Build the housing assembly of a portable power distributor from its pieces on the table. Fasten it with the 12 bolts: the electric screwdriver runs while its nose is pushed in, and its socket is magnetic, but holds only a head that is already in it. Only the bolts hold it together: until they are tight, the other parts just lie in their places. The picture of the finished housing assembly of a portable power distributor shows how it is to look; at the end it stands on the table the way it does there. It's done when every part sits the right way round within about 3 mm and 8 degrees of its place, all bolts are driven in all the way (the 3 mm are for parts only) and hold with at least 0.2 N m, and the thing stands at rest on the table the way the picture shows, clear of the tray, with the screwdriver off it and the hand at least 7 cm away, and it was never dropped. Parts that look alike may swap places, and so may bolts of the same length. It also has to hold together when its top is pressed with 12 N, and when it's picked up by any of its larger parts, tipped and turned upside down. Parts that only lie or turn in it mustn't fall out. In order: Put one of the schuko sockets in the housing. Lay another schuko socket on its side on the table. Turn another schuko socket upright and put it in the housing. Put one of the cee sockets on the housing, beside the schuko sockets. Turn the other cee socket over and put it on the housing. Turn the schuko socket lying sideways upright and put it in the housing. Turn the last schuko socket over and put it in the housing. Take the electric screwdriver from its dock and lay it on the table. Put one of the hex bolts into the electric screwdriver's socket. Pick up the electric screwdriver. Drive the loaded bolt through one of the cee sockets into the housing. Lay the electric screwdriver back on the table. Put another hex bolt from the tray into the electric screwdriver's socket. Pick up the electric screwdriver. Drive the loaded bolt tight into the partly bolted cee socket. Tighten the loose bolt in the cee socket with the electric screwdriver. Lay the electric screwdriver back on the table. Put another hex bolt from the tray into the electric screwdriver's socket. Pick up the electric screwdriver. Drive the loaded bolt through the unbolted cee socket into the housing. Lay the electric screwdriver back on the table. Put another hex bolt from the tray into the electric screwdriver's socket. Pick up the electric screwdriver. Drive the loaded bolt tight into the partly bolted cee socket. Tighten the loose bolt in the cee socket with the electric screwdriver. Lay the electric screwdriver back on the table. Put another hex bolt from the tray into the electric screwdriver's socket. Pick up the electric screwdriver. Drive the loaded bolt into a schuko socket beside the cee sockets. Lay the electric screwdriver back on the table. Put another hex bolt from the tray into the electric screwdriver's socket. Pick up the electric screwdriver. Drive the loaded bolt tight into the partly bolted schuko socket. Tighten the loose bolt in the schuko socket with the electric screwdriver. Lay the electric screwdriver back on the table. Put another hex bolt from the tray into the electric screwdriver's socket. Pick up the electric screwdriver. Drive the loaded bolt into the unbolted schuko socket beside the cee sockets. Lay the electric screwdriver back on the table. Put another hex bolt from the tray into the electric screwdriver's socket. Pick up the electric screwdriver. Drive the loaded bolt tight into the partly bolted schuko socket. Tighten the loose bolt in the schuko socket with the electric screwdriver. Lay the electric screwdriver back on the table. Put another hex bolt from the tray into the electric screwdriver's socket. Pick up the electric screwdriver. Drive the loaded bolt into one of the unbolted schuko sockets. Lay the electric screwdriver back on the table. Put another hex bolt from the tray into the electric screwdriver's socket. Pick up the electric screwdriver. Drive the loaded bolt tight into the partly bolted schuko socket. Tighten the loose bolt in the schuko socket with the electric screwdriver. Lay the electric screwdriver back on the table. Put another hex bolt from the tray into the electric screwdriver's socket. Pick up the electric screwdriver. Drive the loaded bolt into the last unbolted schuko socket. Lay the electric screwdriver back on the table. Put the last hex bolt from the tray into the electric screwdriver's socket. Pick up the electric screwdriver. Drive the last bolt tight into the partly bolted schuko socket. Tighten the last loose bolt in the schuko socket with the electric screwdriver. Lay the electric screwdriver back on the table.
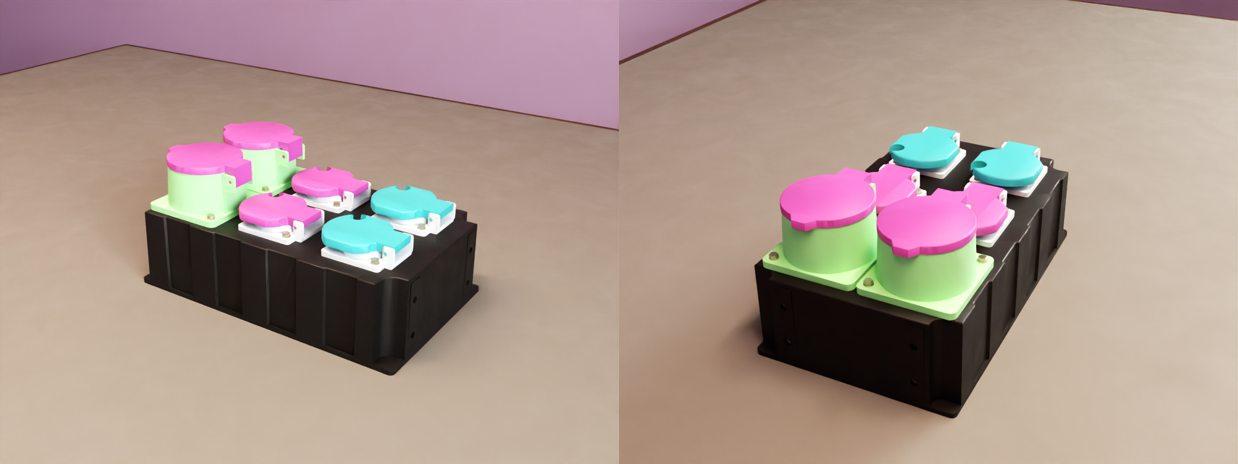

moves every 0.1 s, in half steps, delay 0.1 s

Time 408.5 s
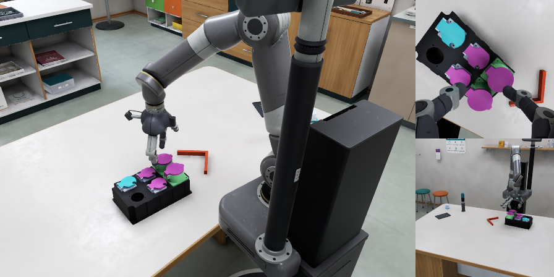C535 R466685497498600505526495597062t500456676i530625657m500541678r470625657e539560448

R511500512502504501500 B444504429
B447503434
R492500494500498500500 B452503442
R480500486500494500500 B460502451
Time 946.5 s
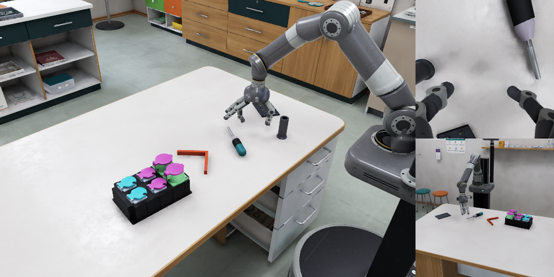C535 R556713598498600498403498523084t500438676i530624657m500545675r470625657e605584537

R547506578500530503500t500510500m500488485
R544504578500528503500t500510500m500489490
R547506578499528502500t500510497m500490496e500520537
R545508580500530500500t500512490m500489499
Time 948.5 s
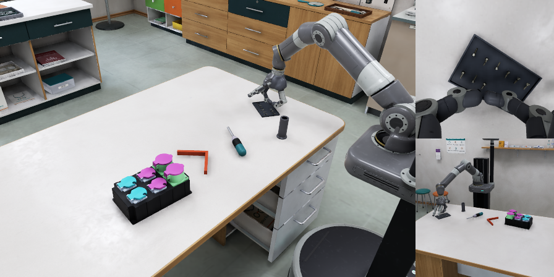C535 R582722644494600500432496573004t500484657i530624658m500511659r470623658e608601563

Rr500504497
hold
Rr500503497
hold
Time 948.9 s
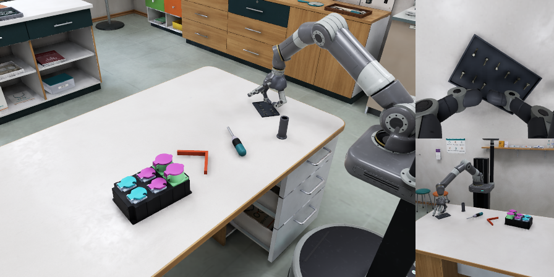C535 R582722644494600500432496573006t500484657i530625657m500513660r470625657e608601563

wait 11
R500504500500502500500
R500512500
R500518500500502500500
R500522500500504500500
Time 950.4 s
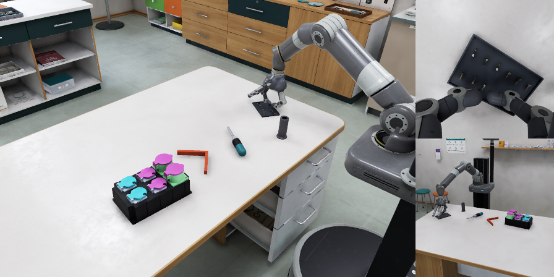C535 R582724644494600500433496574006t500484657i530625657m500513660r470625656e608602564

R500522500
R500518500
R500512500
R501508498
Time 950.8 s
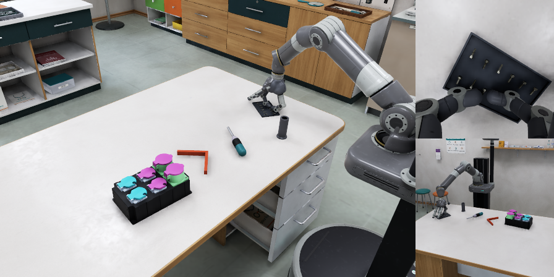C535 R582728645494600500434496575006t500484657i530625657m500513660r470625656e607604565

R501506498t500500501
Rt500500501
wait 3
Rt500500502
hold
Rt500499502
Rt500503501m500496500
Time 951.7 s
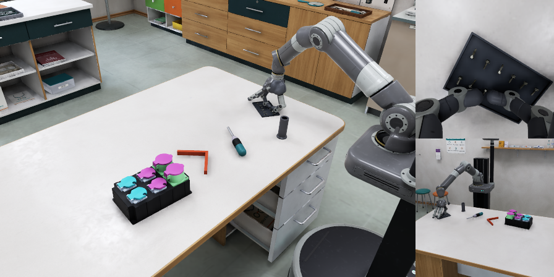C535 R582728644494600500434496575005t500485658i530625657m500513660r470625656e607604565

Rt500504501m500495500
Rt500504500m500495500
Rt500504500m500496500
Rt500501499m500496498r500499501
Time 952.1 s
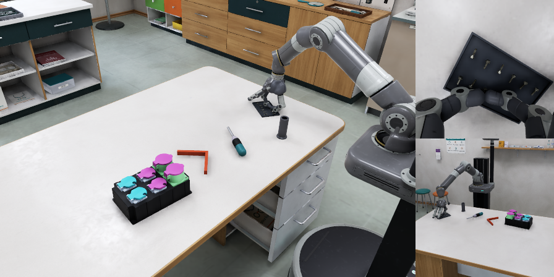C535 R582728644494600500434496575000t500488658i530625657m500509660r470625656e607604565

Rt500505497i500496503m500489494r500494506
Rt500509494i500492506m500483489r500493506
Rt500510494i500492506m500483489r500493506
Rt500508496i500492506m500488493r500492506
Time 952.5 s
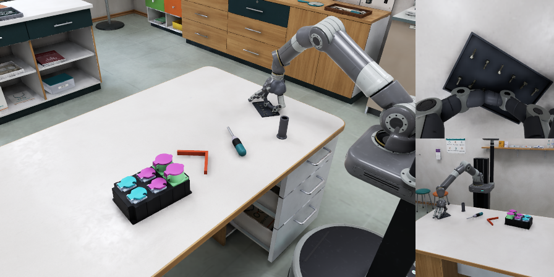C535 R582728644494600500434496575000t500489657i530618662m500506659r470619662e607604565

R500500500t500505497i500492506m500491495r500492506
R498496499t500503499i500492505m500495497r500493505
R498488499t500501500m500497499r500496502
R500482500i500499501r500500499
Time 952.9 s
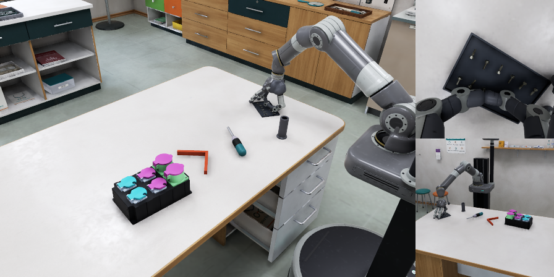C535 R581727644494600500434496575000t500489657i530609668m500507659r470610668e607603565

R500488500t500502499i500503498r500503498
Rt500503499i500505497r500504497
R500500500r500503498
Ri500503498
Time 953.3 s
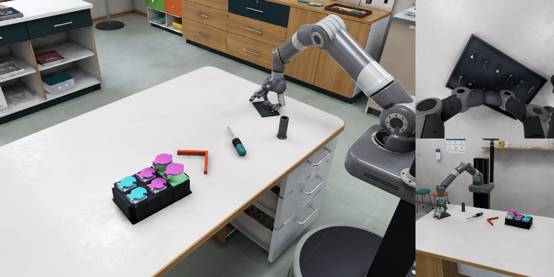C535 R581725644494600500434496575000t500489657i530613666m500507660r470613666e608602564

Rr500502499
Rm500496498
hold
hold
hold
hold
hold
hold
hold
hold
hold
hold
hold
hold
hold
hold
hold
Rt500503498
hold
Rm500497498
hold
hold
hold
hold
hold
hold
hold
hold
hold
hold
hold
hold
hold
hold
hold
hold
hold
hold
hold
hold
hold
hold
hold
hold
hold
hold
hold
hold
Rm500497499
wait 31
Rt500504497
hold
hold
hold
hold
hold
hold
hold
hold
hold
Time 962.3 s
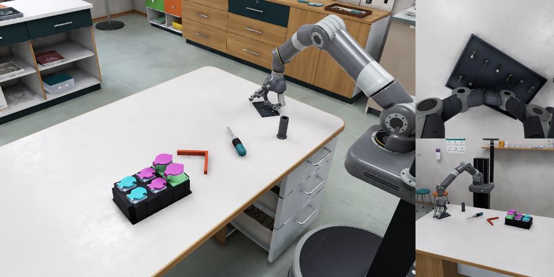C535 R581725644494600500434496575000t500490657i530615665m500507660r470615665e608602564

R498498499
R494494495502498501500r500499501
R486490488503492503500i500498501r500498501
R474488478505486504500i500497502r500497502
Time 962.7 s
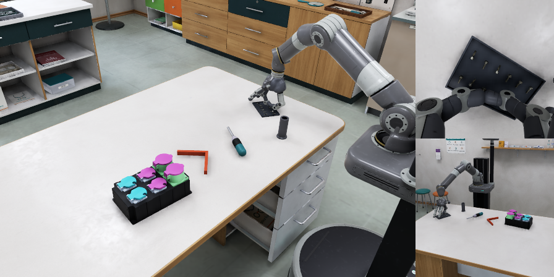C535 R580725644493600501433495574000t500490657i530615665m500507660r470615665e608602564

R460488467505478507500i500495504r500496502e496476473
R442486454508468509500i500494504r500494504
R427486447511460512500t500503498i500492505r500492505
R421488442511458515500i500495503m500498500
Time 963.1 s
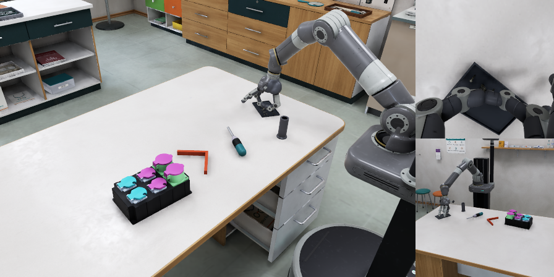C535 R570722635487599504420487559000t500490657i530609669m500507660r470609668e607596558

R416492438508458515500t500502498r500497502
R416496438508456515500i500501500r500501500
R418496436507456516500i500502499m500499500r500502499
R417492433505456519500t500502499i500503498r500503498
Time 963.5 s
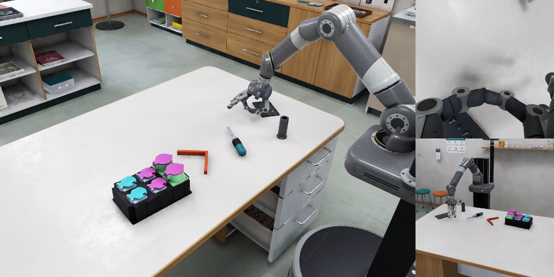C535 R549720620473596504407472524000t500489657i530607670m500506660r470607671e610590554

R416490432505456519500r500503498
R417492433503456518500i500503498r500503498e508504512
R424498439500458518500
R436506449499464517500i500502498r500502498
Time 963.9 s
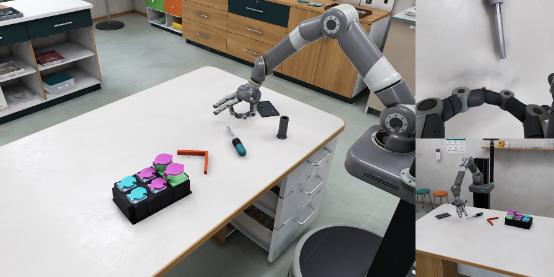C535 R531719605460591495409460492000t500489658i530610669m500506660r470610669e612591557

R451516465497472513500i500502499
R468522476498482509500i500502499r500502499
R482524487498490506500
R494518495499496504500
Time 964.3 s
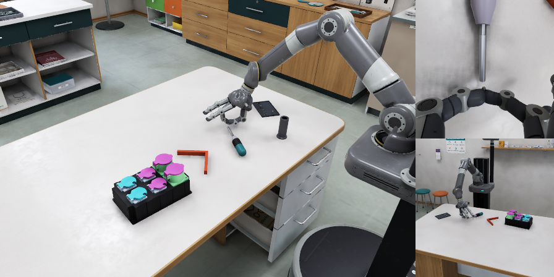C535 R523722599455589488414454479000t500489658i530612667m500506660r470612667e612595561

R500514500
hold
R500502500
hold
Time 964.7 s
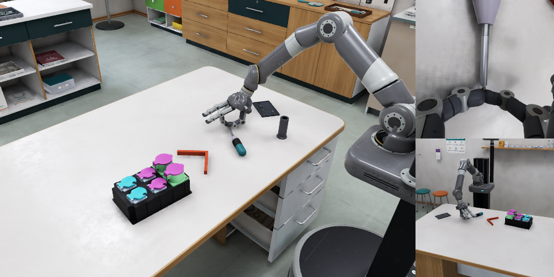C535 R522725599454588487415453478000t500489658i530612667m500506660r470612667e612597563

hold
hold
Ri500500499r500500499
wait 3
Ri500501500r500501500
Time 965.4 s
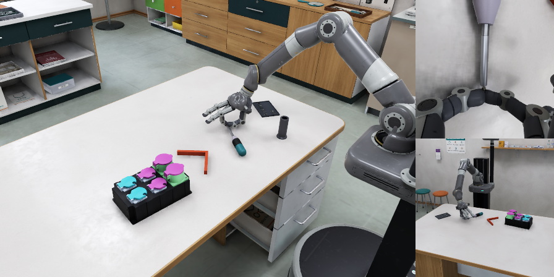C535 R522725599454588487415453478000t500489658i530612666m500506660r470612666e612597563

hold
hold
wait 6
R501500496
R502500494
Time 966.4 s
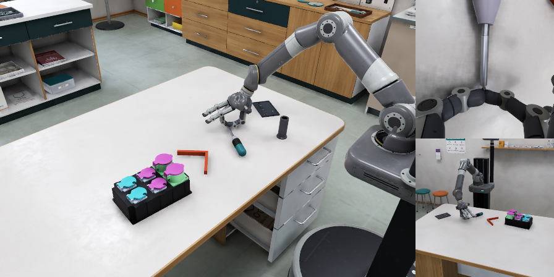C535 R522725599454588487415453478000t500489658i530613666m500506660r470613666e612597563

R501498493
R501498493
hold
R501500496
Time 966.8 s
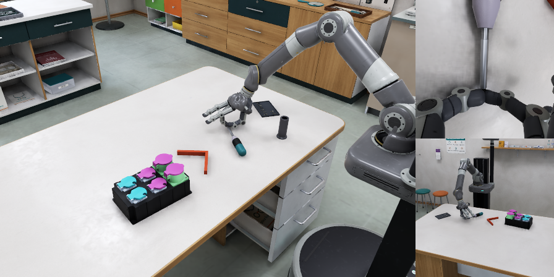C535 R523725598454588488415453478000t500489658i530613666m500506660r470613666e612596563

R500498494
R500498494
R498500496
R498502496
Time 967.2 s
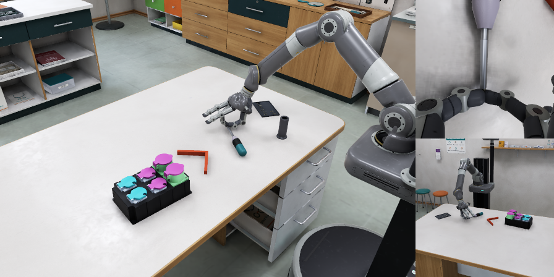C535 R523724597454588488415453478000t500489658i530613666m500507660r470613666e612596562

hold
R498500496
hold
R498500499
